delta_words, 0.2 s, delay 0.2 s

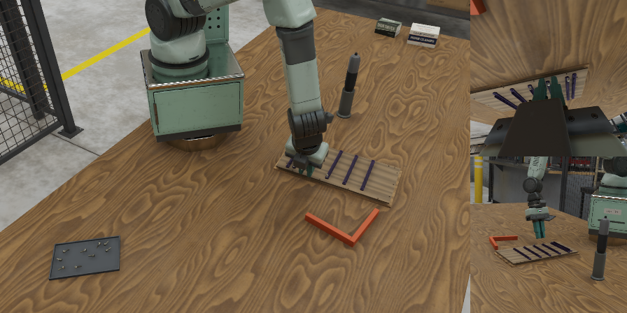R 194 760 849, 15 93 32, -87 -3 49, 12. Camera 809, 1 65 76, 100 -1 0

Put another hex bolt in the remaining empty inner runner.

R left 61 up 14 near 56 tipnear 2 cw 12 tipleft 10
